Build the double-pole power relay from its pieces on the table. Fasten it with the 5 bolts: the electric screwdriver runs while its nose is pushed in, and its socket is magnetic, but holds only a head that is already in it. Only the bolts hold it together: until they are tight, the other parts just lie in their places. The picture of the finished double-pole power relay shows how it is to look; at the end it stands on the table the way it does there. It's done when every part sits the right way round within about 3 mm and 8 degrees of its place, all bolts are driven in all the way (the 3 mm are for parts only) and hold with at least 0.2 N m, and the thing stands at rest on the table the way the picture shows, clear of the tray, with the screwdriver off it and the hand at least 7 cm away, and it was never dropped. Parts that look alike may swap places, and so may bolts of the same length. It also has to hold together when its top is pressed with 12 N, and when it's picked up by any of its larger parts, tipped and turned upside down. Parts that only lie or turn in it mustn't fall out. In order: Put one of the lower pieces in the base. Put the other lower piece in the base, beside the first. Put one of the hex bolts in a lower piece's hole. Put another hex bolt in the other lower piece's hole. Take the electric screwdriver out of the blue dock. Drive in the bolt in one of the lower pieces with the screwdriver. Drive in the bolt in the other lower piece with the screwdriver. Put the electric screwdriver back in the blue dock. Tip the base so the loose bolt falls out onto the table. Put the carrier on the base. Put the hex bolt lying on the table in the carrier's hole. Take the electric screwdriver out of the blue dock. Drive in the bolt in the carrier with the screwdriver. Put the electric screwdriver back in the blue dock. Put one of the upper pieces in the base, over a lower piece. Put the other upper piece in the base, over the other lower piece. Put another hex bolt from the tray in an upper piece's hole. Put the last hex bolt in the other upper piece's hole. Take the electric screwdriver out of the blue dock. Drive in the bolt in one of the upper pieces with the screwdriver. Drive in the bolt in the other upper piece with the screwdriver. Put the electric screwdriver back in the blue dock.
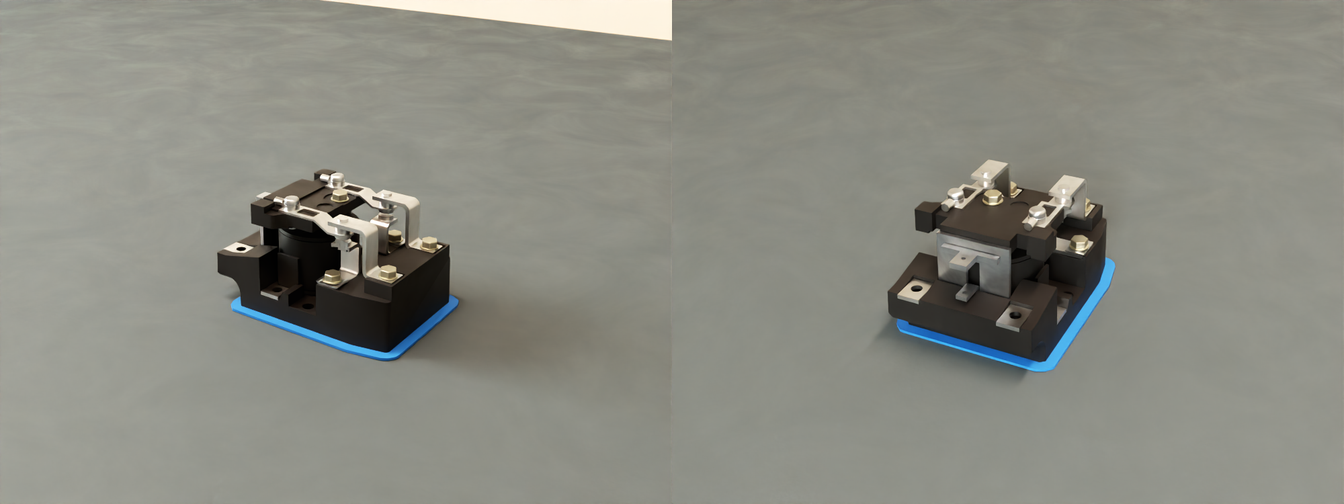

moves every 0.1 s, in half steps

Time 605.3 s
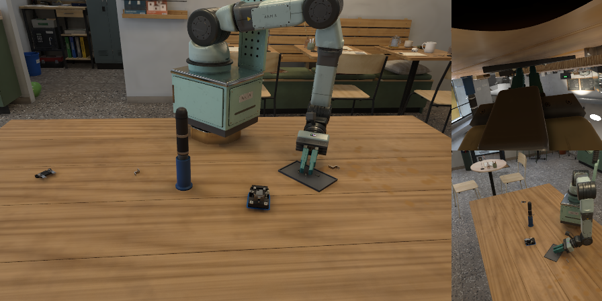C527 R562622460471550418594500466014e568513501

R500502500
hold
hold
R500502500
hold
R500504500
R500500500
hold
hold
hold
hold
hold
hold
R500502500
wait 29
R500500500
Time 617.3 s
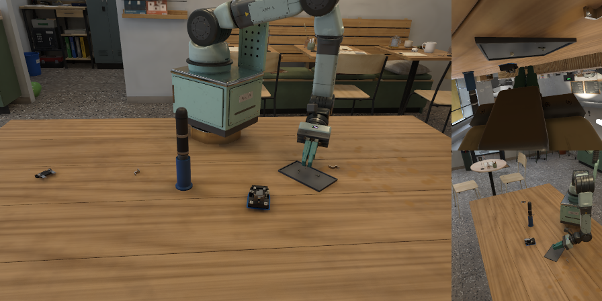C527 R560614458468555423592500462006e563502499

R472446468529530484500
R466450463535534478500
R459454459540538474500
R455462457539540471500
R454468454536542467500
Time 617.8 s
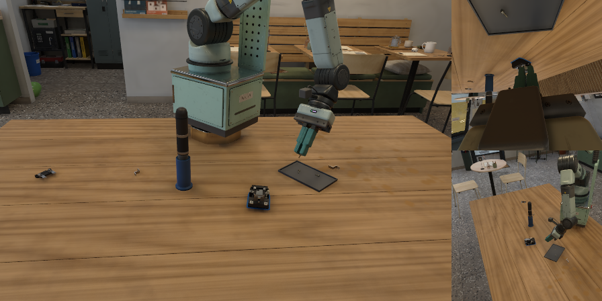C527 R551602448463582457575500434006e537480482

R451478457534542464500
R448486458530542462500
R444494460528542458500
R442500461524542456500
R441510465520540456500
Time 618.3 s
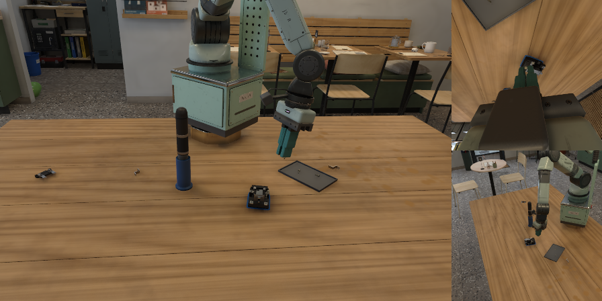C527 R537598437487599493544499410006e504475469

R438520468516542454500
R439532473513540452500
R441540479509538455500
R449548485505532462500
R460550489503526470500
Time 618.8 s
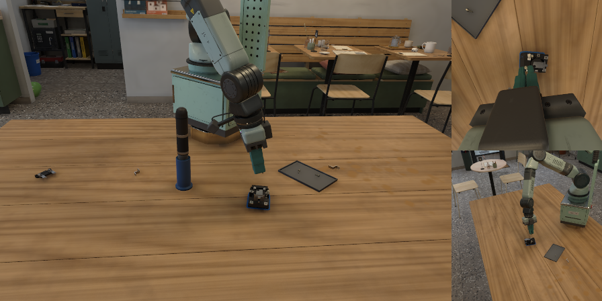C527 R523606431524597502512499401006e467486462

R470546497502516480500
R477542501500508491500
R484534505
R488526505
R495516504500500500500
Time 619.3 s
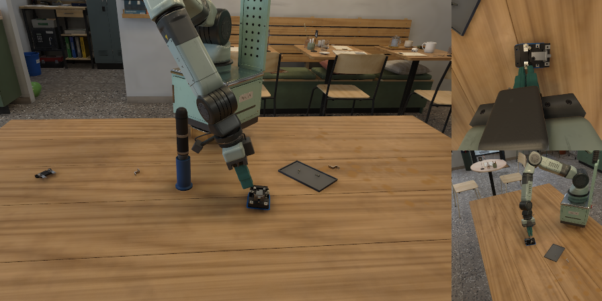C527 R516617430536593500501499400006e457496460

R499506502
R500502500
hold
hold
R500502500
hold
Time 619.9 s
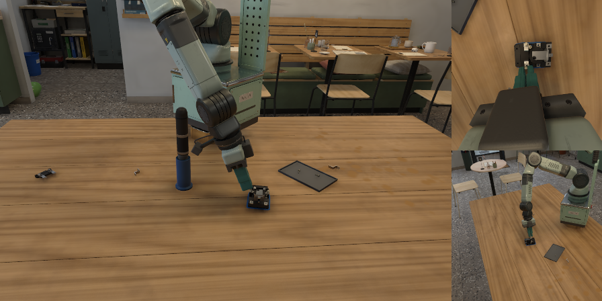C527 R516618431536593500501499400006e457497459

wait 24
R501502498
R501504498
R500504500
R500504500
hold
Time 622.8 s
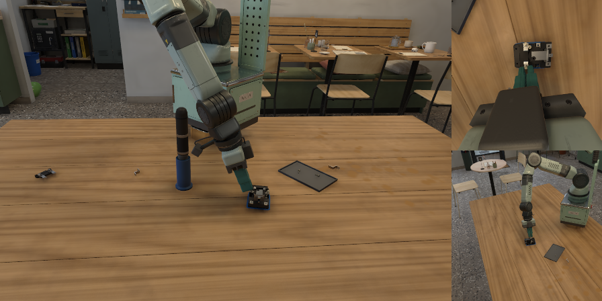C527 R516619430536593500501499400006e457498459

R500502500
R500502500
R502502501
R502504501
hold
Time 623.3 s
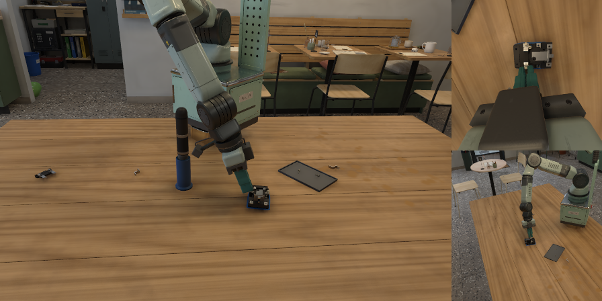C527 R516620430536593500501499400006e458498459

R499502502
hold
R500502500
hold
R502502501
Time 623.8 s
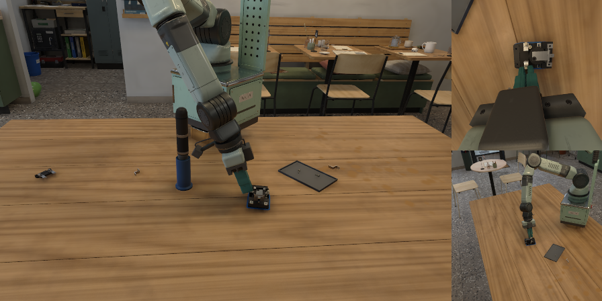C527 R516620430536593500501499400006e458499459

R502502501
R500504500
R500500500
hold
R500498500
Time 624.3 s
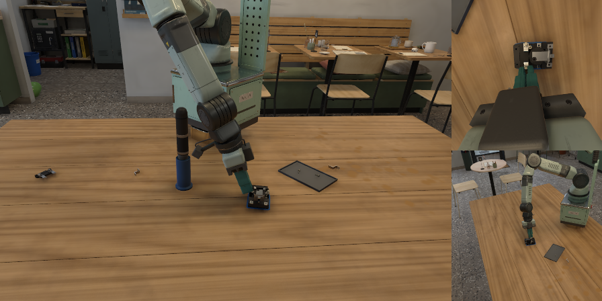C527 R516621431536593500501499400006e458499459

hold
hold
hold
hold
R499502502
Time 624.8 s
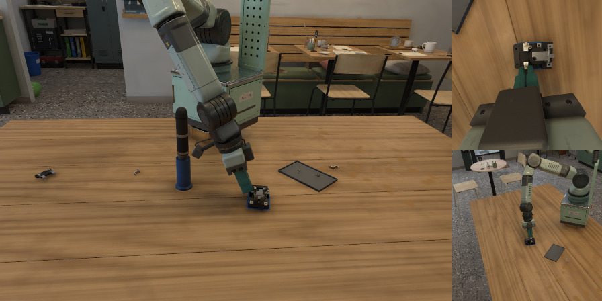C527 R516620430536593500501499400006e458499459

hold
hold
hold
hold
hold
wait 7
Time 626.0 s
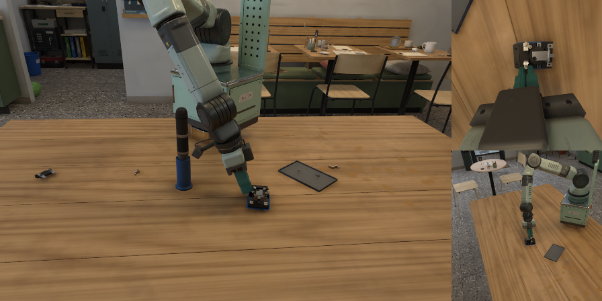C527 R516621431536593499501499400006e458499459

hold
hold
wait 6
R500502500
R500504500
hold
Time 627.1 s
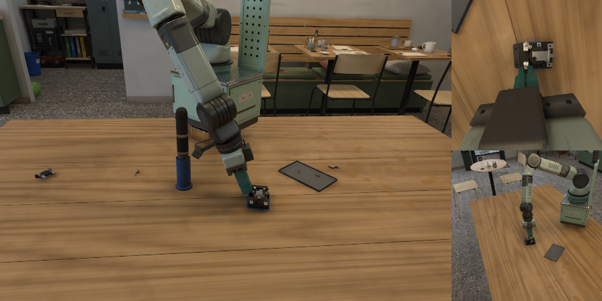C527 R516621431536593500501499400006e458499458

hold
hold
hold
hold
hold
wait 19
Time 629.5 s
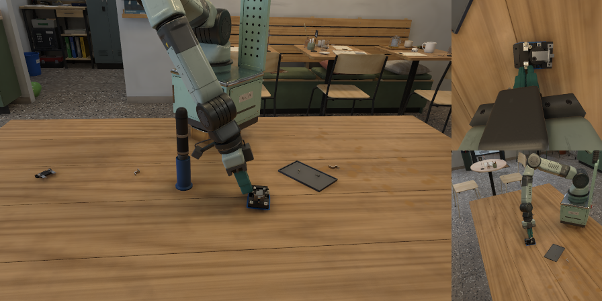C527 R516621431536593500501499400006e458499458

R499502497
hold
hold
hold
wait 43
R500502500500500500515
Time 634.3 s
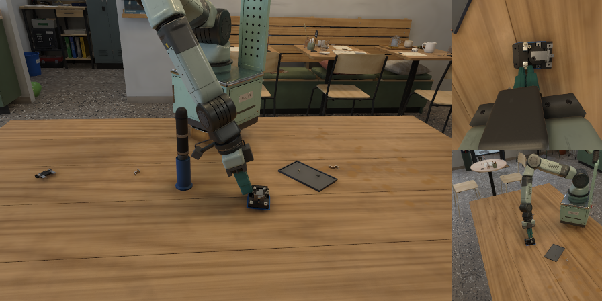C527 R516621430536593500501499400006e458499458

R500502500500500500504
hold
hold
R500498500
hold
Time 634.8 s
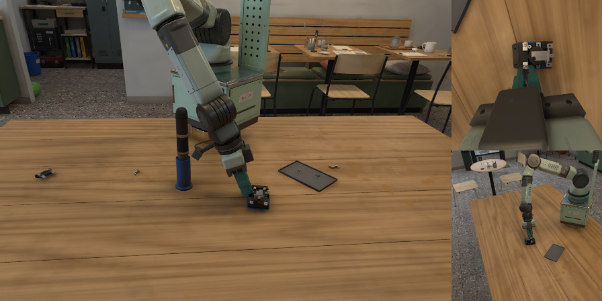C527 R516621430536593500501499400010e458499458

R500498500500500500505
hold
hold
hold
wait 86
R500498500
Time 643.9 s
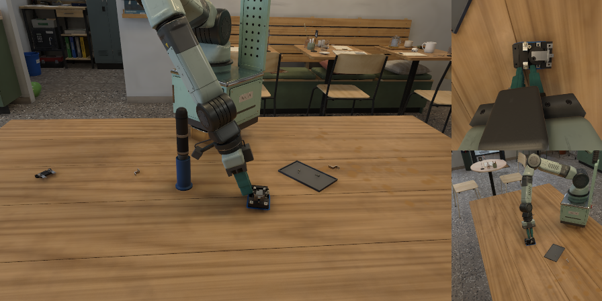C527 R516621430536593500501499400015e458499458

R500494500
R499488502
R498484499
R508480486
R518476471500502500500
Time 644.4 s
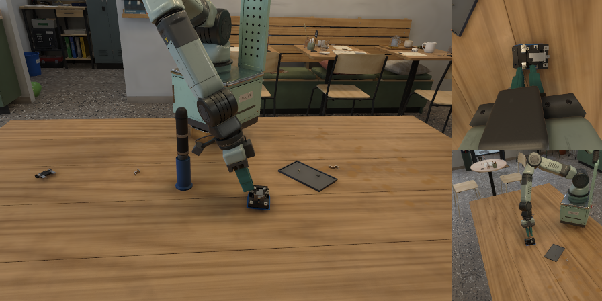C527 R517617428536593500501499400015e457497459

R522462460500510504500
R519446453500518509540
R498432467503532515540
R474422486505544521540
R455418503506548522540
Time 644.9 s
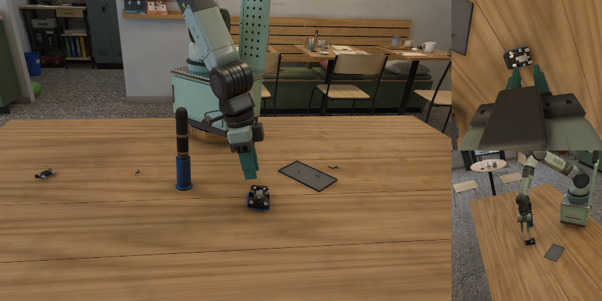C527 R516600421523597493474500403036e469483464

R444416515507548520533
R439424524508544518500
R434428528509544516500
R433432531509542512500
R432434533510542510500
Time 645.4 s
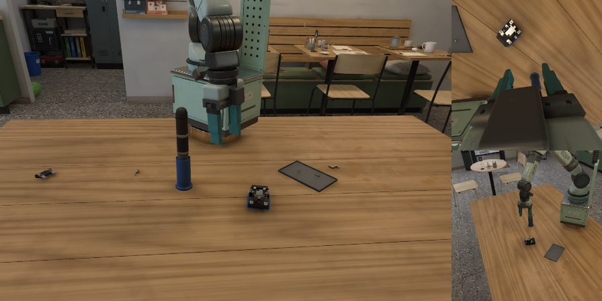C527 R499580427506600495437500422062e474463480

R430436537510542510500
R430438539510542508500
R427440542507544504500
R426448544504544502500
R434476541502538501500
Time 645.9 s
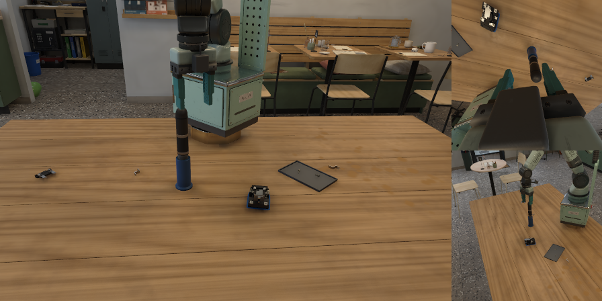C527 R480564438501600499411500454062e473451497

R441506541502534501500
R463540525502520501500
R484564509
R496572500
R498566499
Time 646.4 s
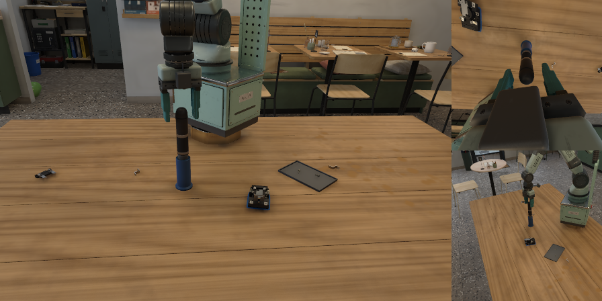C527 R473578442500600500406500465062e470454494

R500554500
R500540500
R500528500
R502518501
R501510503
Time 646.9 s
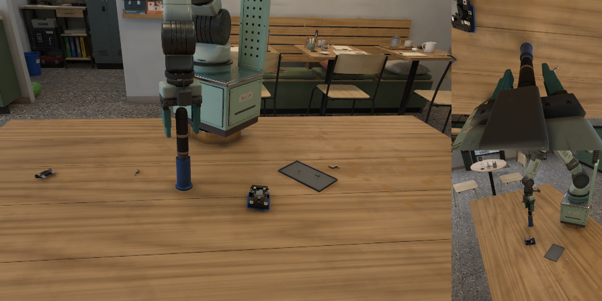C527 R473587443500600500406500465062e469459486

R502506501
hold
hold
R500500500
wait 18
R500500500500500500460
R500500500500500500460
R500500500500500500460
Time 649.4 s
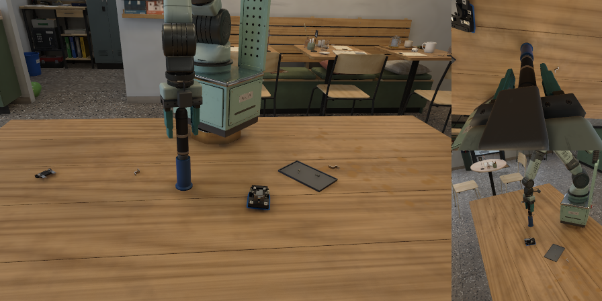C527 R473587443500600500406500465048e469459486

R500500500500500500460
R500500500500500500466
hold
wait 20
R500496500
R500488500
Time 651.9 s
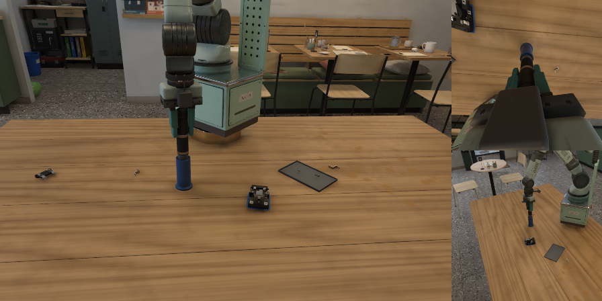C527 R473587443500600500406500465031e469459486

R500474500
R500460500
R500446500
R502430501
R502418501
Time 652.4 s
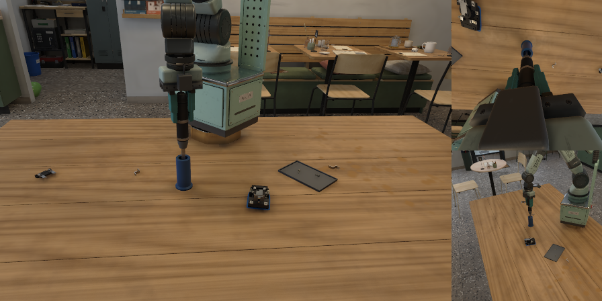C527 R473577443500600500407500465031e470453494

R500412500
R515422494
R544440486
R572472478
R592502470
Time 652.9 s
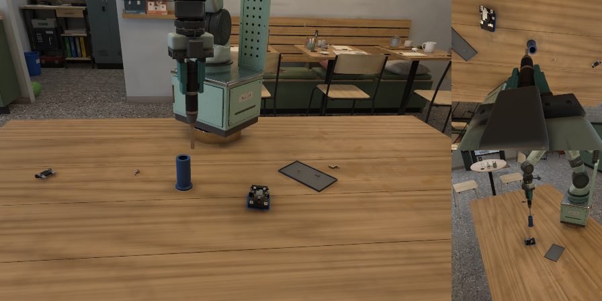C527 R480558441500600500406500465031e476448503

R597524469
R596530471
R595534472
R593536471
R584536476
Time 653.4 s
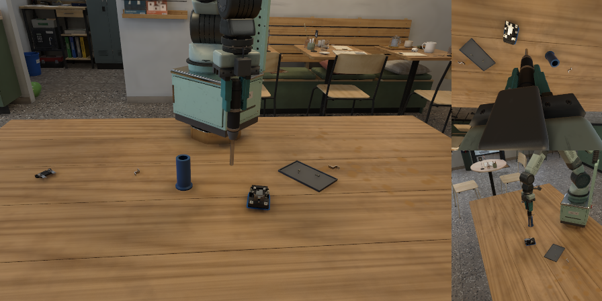C527 R505566433500600501406500465031e484454490

R571536480
R552536485
R530532491
R514522496
hold
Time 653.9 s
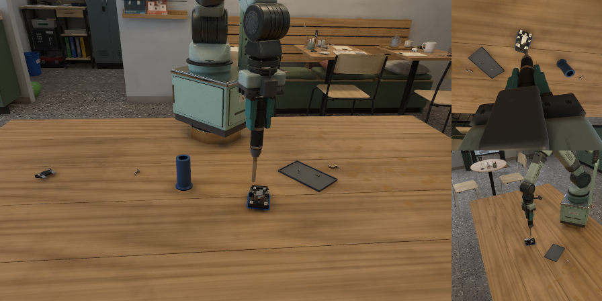C527 R520576429500600500407500465031e491461481

R498500499
hold
hold
hold
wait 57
R497504501
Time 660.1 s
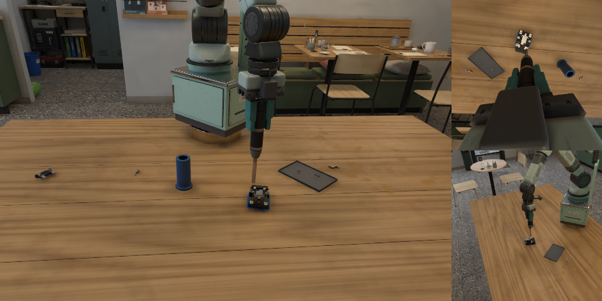C527 R520576429500600500406500465031e491461481

R492512502
R492516502
R495516502
R497512501
R500508500
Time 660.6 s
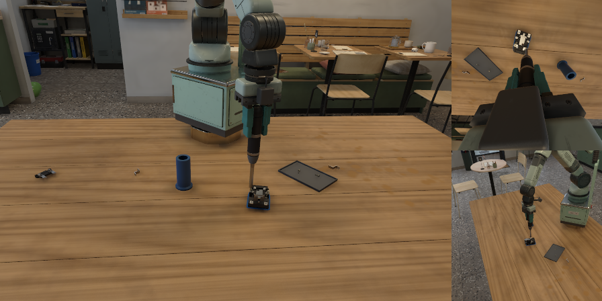C527 R518580430500600500406500465031e490462479

R500502500
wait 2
R500498500
hold
R500500500
hold
R500500500
hold
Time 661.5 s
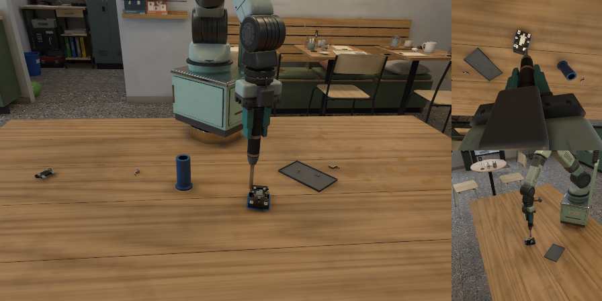C527 R518581430500600500406500465031e491463479

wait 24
R498496499
hold
R502496501
R504498502
R502500501
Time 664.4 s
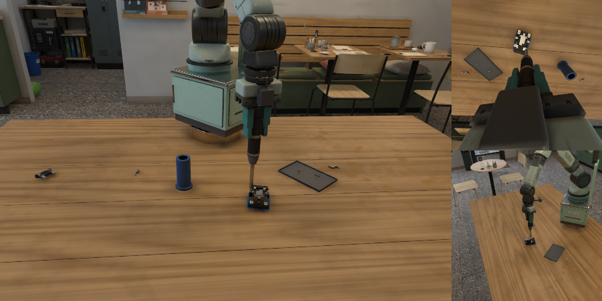C527 R518580430500600500406500465031e491463479

hold
R500500500
hold
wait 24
R500500500
R500502500
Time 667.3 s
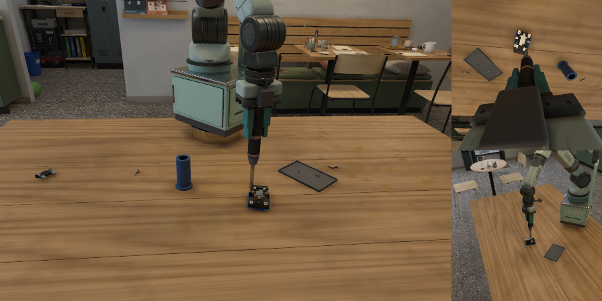C527 R518581430500600500406500465031e491463478

R500502500
R500502500
R500502500
R500504500
R500500500
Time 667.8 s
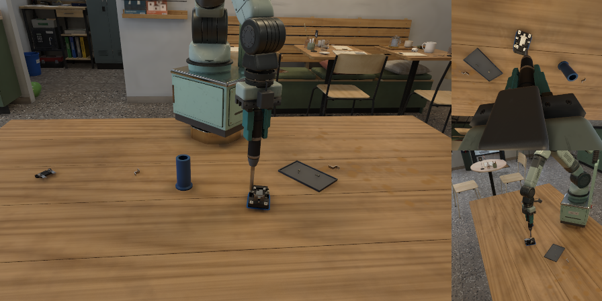C527 R519582430500600501407500465031e491463478

hold
R500500500499500502500
hold
hold
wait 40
R498502499
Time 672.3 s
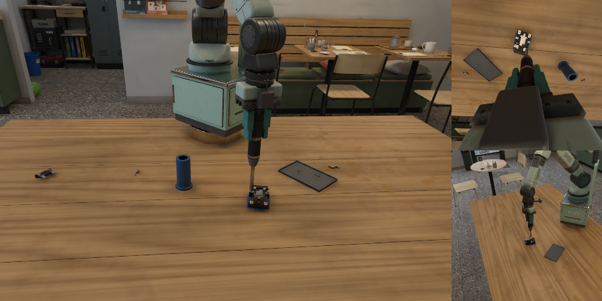C527 R519582430500600500406500465031e491463478

R498506499
hold
R500506500
R500506500
R499508502
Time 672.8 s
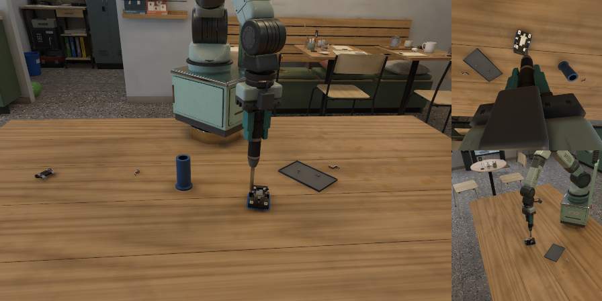C527 R519582430500600501406500465031e491464478

hold
R498508499
hold
hold
R499508502
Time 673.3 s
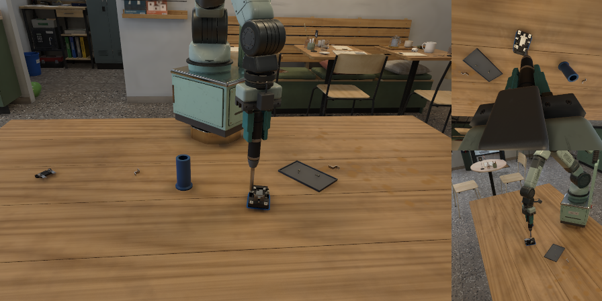C527 R519583430500600501407500465031e491464477

hold
hold
hold
R498508499
hold
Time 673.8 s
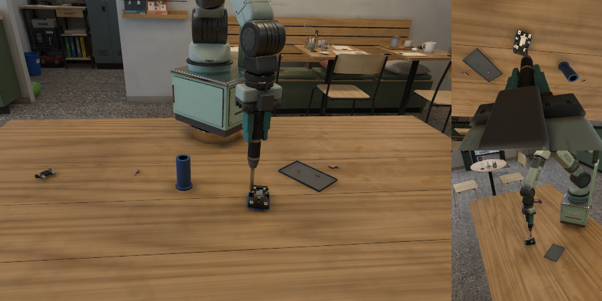C527 R519583430500600501407500464031e491464477

hold
R499508502
hold
hold
R498508499
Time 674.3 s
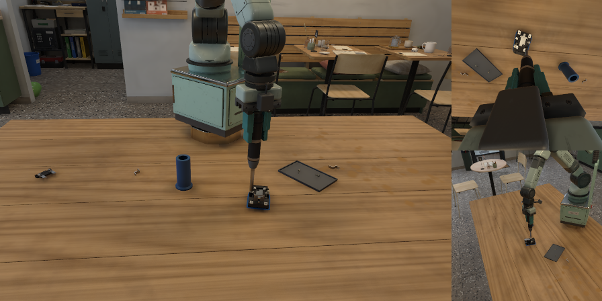C527 R519583430500600500407500465031e491464477

hold
hold
R499508502
hold
hold
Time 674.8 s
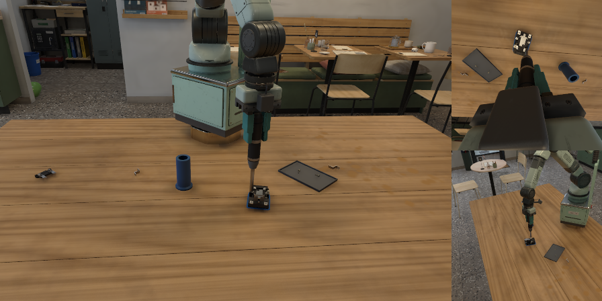C527 R519584430500600500406500465031e491464477

R498508499
hold
hold
R499508502
hold
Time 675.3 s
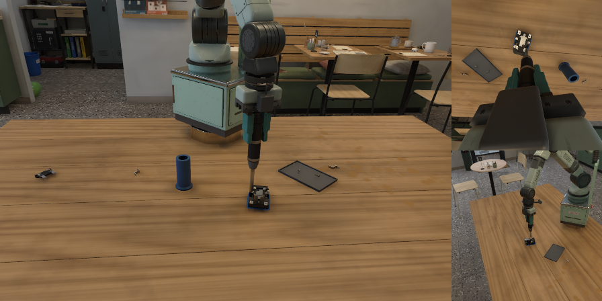C527 R519584430500600501406500465031e491465477

hold
R498508499
hold
hold
hold
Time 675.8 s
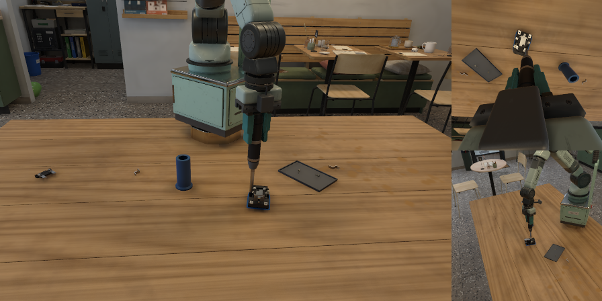C527 R519584430500600501407500464030e491465477

hold
hold
Re522500501
hold
R499508502
